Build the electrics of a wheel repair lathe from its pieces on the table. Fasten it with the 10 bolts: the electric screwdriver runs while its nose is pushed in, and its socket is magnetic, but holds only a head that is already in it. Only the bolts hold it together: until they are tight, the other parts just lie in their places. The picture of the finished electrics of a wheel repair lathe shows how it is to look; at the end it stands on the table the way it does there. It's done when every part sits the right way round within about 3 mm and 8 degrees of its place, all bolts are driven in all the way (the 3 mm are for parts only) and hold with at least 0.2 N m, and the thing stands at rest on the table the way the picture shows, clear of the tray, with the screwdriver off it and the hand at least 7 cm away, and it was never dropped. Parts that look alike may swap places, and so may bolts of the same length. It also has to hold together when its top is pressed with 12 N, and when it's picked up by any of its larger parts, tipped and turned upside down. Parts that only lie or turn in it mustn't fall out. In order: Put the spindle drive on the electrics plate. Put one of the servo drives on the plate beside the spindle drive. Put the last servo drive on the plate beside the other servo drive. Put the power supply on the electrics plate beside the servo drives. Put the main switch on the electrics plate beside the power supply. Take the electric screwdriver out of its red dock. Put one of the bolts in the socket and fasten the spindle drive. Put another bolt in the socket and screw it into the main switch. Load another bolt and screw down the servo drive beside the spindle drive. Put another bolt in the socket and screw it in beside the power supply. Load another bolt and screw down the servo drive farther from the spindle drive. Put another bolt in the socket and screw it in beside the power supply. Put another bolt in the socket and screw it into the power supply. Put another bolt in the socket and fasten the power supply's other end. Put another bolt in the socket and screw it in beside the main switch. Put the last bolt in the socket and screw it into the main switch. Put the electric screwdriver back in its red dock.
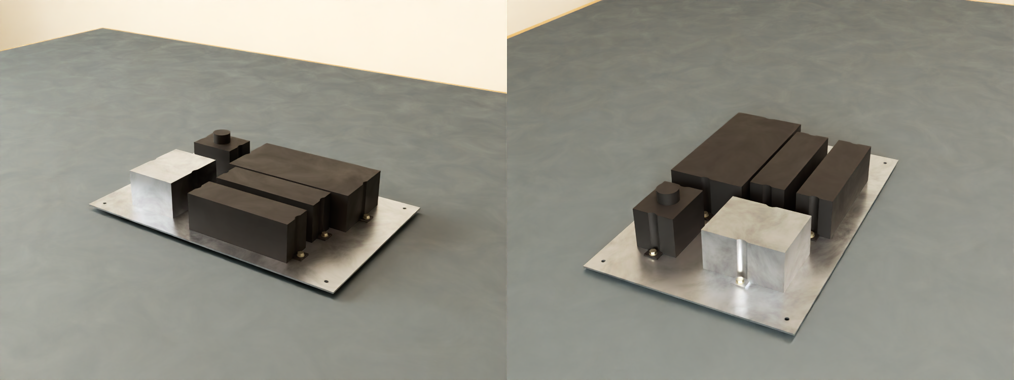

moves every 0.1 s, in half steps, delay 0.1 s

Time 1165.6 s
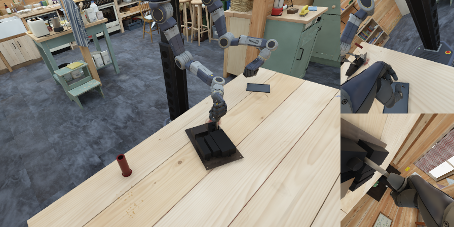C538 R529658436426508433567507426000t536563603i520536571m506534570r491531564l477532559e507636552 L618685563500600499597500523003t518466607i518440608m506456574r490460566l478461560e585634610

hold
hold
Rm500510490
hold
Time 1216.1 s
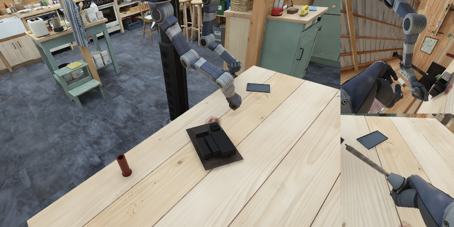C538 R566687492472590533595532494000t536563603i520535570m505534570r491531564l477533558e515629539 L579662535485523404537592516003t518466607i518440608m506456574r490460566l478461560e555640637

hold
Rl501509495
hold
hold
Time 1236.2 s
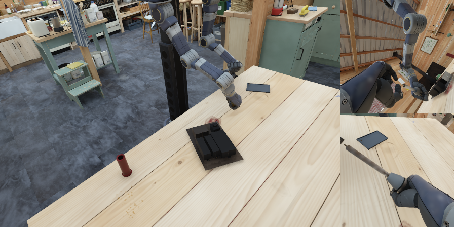C538 R566687492472590533595532494000t536563603i520536570m505534570r491531564l478533559e515629539 L579662535485523404537592516003t518466607i518440608m506456574r490460566l478461560e555640637

hold
hold
hold
hold
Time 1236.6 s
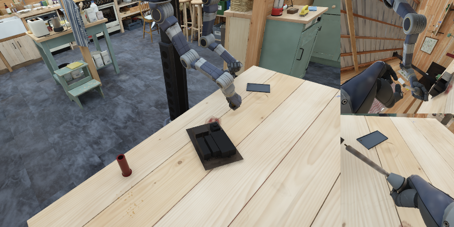C538 R566687492472590533595532494000t536563603i520536570m505534570r491531564l478533559e515629539 L579662535485523404537592516003t518466607i518440608m506456574r490460566l478461560e555640637

hold
hold
Rm500510490l500509496
hold
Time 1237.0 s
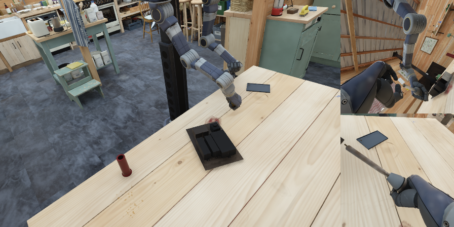C538 R566687492472590533595532494000t536563603i520536570m505534570r491531564l478533559e515629539 L579662535485523404537592516003t518466607i518440608m506456574r490460566l478461560e555640637

hold
hold
hold
hold
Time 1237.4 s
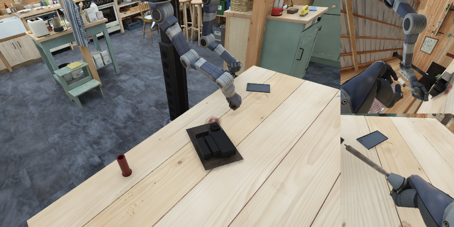C538 R566687492472590533595532494000t536563603i520535570m505534570r491531564l477533559e515629539 L579662535485523404537592516003t518466607i518440608m506456574r490460566l478461560e555640637

hold
Rl501509495
hold
hold
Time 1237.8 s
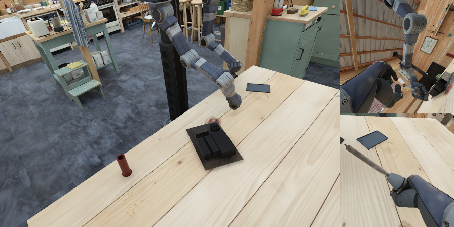C538 R566687492472590533595532494000t536563603i520535570m505534570r491531564l477533559e515629539 L579662535485523404537592516003t518466607i518440608m506456574r490460566l478461560e555640637

hold
hold
Rm501510491
hold
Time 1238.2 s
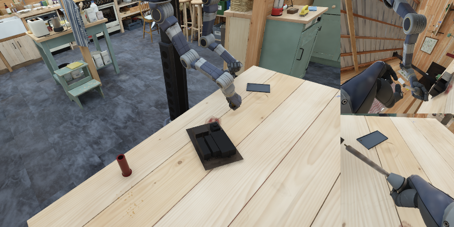C538 R566687492472590533595532494000t536563603i520536570m506534570r491531564l477533559e515629539 L579662535485523404537592516003t518466607i518440608m506456574r490460566l478461560e555640637

hold
Rl502509495
Rm500510490
hold
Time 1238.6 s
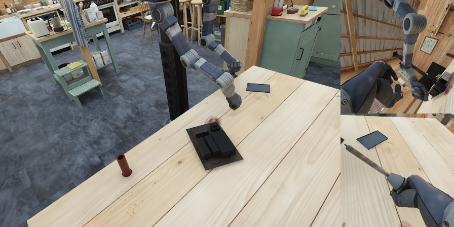C538 R566687492472590533595532494000t536563603i520536570m506534570r491531564l478533559e515629539 L579662535485523404537592516003t518466607i518440608m506456574r490460566l478461560e555640637

hold
hold
hold
hold
Rm499510490
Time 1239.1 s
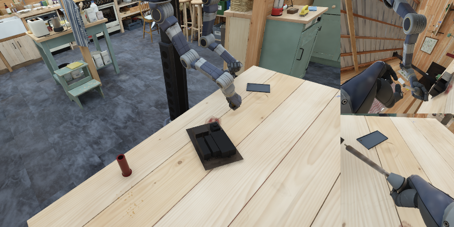C538 R566687492472590533595532494000t536563603i520536570m506534570r491531564l478533559e515629539 L579662535485523404537592516003t518466607i518440608m506456574r490460566l478461560e555640637

hold
hold
hold
Rl501509495
hold
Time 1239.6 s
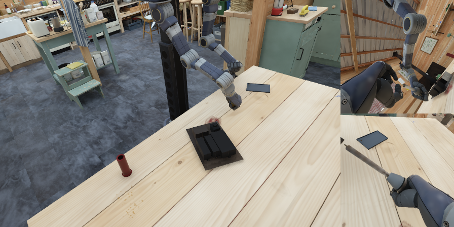C538 R566687492472590533595532494000t536563603i520536570m505534570r491531564l478533559e515629539 L579662535485523404537592516003t518466607i518440608m506456574r490460566l478461560e555640637

hold
hold
hold
Rm500510490
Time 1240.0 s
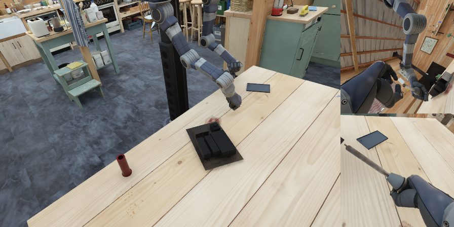C538 R566687492472590533595532494000t536563603i520536570m505534570r491531564l478533559e515629539 L579662535485523404537592516003t518466607i518440608m506456574r490460566l478461560e555640637

hold
hold
hold
hold
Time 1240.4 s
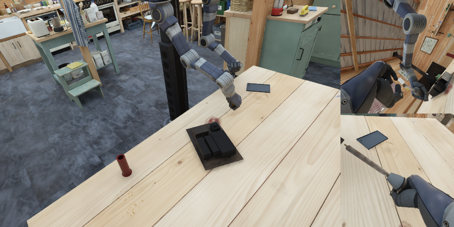C538 R566687492472590533595532494000t536563603i520536570m505534570r491531564l478533559e515629539 L579662535485523404537592516003t518466607i518440608m506456574r490460566l478461560e555640637

hold
hold
Rl501509496
hold
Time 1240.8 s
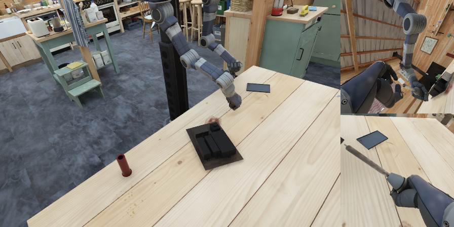C538 R566687492472590533595532494000t536563603i520536570m505534570r491531564l478533559e515629539 L579662535485523404537592516003t518466607i518440608m506456574r490460566l478461560e555640637

hold
hold
hold
hold
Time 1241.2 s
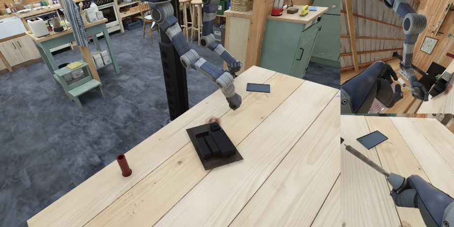C538 R566687492472590533595532494000t536563603i520536570m505534570r491531564l478533559e515629539 L579662535485523404537592516003t518466607i518440608m506456574r490460566l478461560e555640637

hold
hold
Rm501510490
hold
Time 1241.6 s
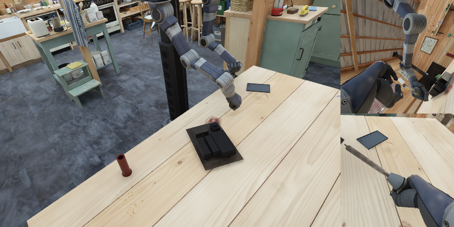C538 R566687492472590533595532494000t536563603i520536570m505534570r491531564l478533559e515629539 L579662535485523404537592516003t518466607i518440608m506456574r490460566l478461560e555640637

hold
hold
Rl500508495
Rm500510490
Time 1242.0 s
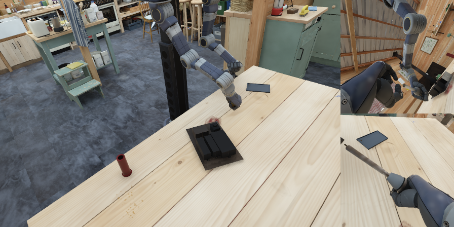C538 R566687492472590533595532494000t536563603i520536570m506534570r491531564l478533559e515629539 L579662535485523404537592516003t518466607i518440608m506456574r490460566l478461560e555640637

hold
Rr499509484
Rm499510491l501507497
hold
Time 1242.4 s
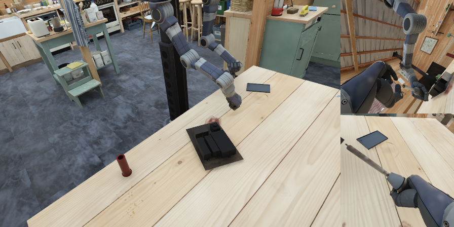C538 R566687492472590533595532494000t536563603i520535570m506534570r491531564l476535556e515629539 L579662535485523404537592516003t518466607i518440608m506456574r490460566l478461560e555640637

hold
Rl501507497
hold
hold
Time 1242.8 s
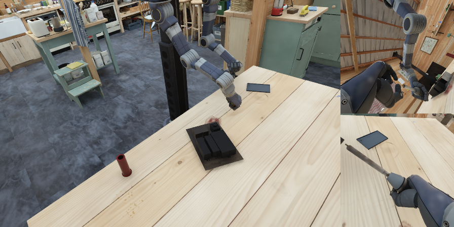C538 R566687492472590533595532494000t536563603i520535570m505534570r491531564l475536556e515629539 L579662535485523404537592516003t518466607i518440608m506456574r490460566l478461560e555640637

Rr499509485l502507497
hold
hold
hold
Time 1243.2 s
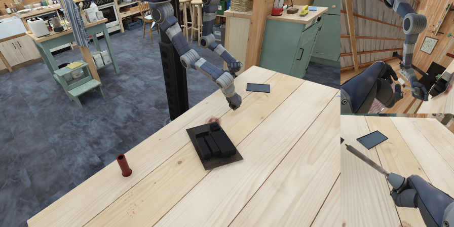C538 R566687492472590533595532494000t536563603i520535570m505534570r491531564l475537555e515629539 L579662535485523404537592516003t518466607i518440608m506456574r490460566l478461560e555640637

Rl503507496
hold
hold
hold
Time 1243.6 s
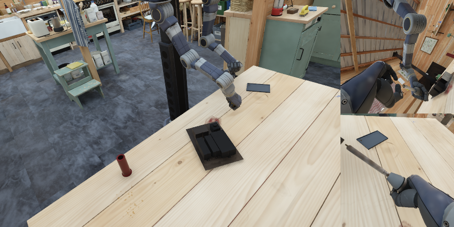C538 R566687492472590533595532494000t536563603i520535570m505534570r491531564l475536555e515629539 L579662535485523404537592516003t518466607i518440608m506456574r490460566l478461560e555640637

hold
Rr500509486
Rl503507497
hold
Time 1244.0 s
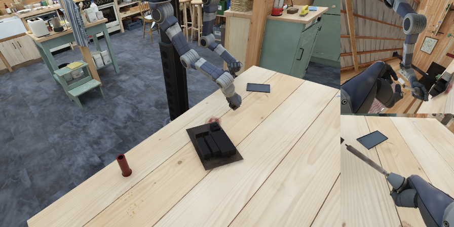C538 R566687492472590533595532494000t536563603i520535570m505534570r491531564l475536555e515629539 L579662535485523404537592516003t518466607i518440608m506456574r490460566l478461560e555640637

hold
hold
Rl504507496
hold
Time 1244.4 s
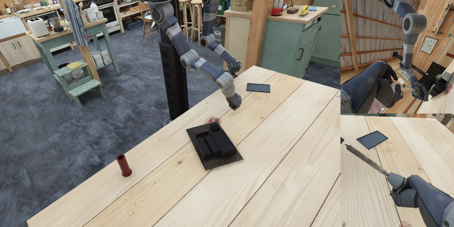C538 R566687492472590533595532494000t536563603i520536570m506534570r491531564l476537555e515629539 L579662535485523404537592516003t518466607i518440608m506456574r490460566l478461560e555640637

hold
hold
hold
hold
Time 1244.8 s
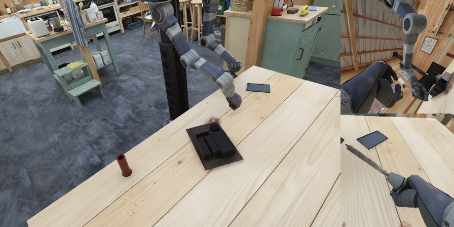C538 R566687492472590533595532494000t536563603i520536570m506534570r491531564l476536555e515629539 L579662535485523404537592516003t518466607i518440608m506456574r490460566l478461560e555640637

Rr499510487
Rl504508497
hold
hold
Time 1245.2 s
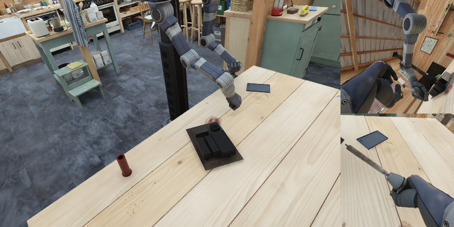C538 R566687492472590533595532494000t536563603i520536570m506534570r491531564l476537555e515629539 L579662535485523404537592516003t518466607i518440608m506456574r490460566l478461560e555640637

hold
hold
hold
hold
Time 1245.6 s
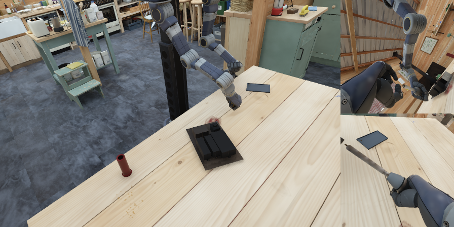C538 R566687492472590533595532494000t536563603i520536570m506534570r491531564l476537555e515629539 L579662535485523404537592516003t518466607i518440608m506456574r490460566l478461560e555640637

Rr498509486
hold
hold
Rr499509486
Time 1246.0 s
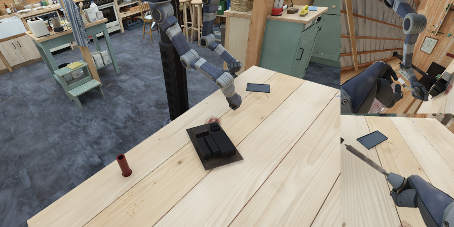C538 R566687492472590533595532494000t536563603i520536570m506534570r491531564l476537555e515629539 L579662535485523404537592516003t518466607i518440608m506456574r490460566l478461560e555640637

Ri500508486
hold
hold
hold
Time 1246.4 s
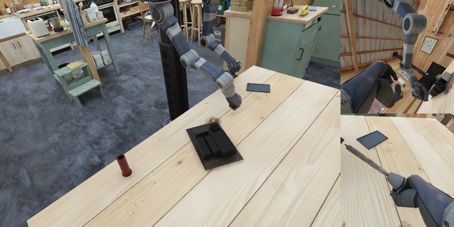C538 R566687492472590533595532494000t536563603i520536570m506534570r491531564l476537555e515629539 L579662535485523404537592516003t518466607i518440608m506456574r490460566l478461560e555640637

hold
Ri501508486
hold
hold
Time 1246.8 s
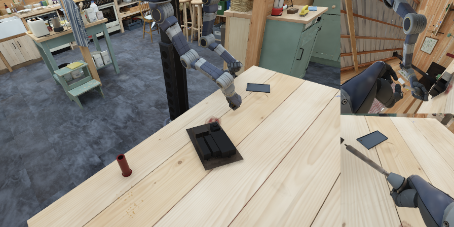C538 R566687492472590533595532494000t536563603i520536570m506534570r491531564l476537555e515629539 L579662535485523404537592516003t518466607i518440608m506456574r490460566l478461560e555640637

hold
hold
hold
Rr500509486
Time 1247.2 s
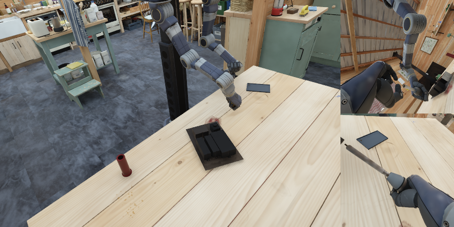C538 R566687492472590533595532494000t536563603i520536570m506534570r491531564l476537555e515629539 L579662535485523404537592516003t518466607i518440608m506456574r490460566l478461560e555640637

hold
hold
hold
hold
